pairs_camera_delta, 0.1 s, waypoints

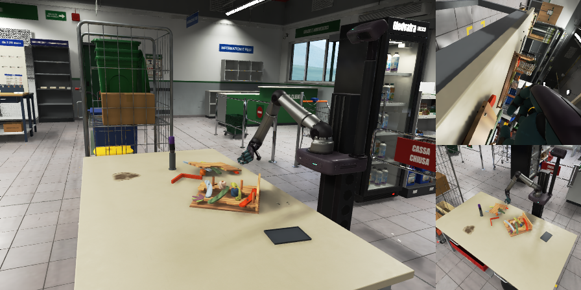R 132 108 1883, -86 45 -25, 37 20 -91, 9, tips 18 30 110, 17 65 114, 6 43 78, -10 41 66, -21 39 60. Base. Camera 573, 3 -98 -22

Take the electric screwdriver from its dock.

rotation rx=-0.2 ry=-0.1 rz=+0.5 grip=+64 thumb thumb_x=+1 thumb_y=-38 thumb_z=+14 index index_x=+2 index_y=+37 index_z=+11 middle middle_x=-2 middle_y=+47 middle_z=+47 ring ring_x=+0 ring_y=+0 ring_z=+0 little little_x=+0 little_y=+0 little_z=-1 | base forward=+0 left=+0 turn_left=+0.0
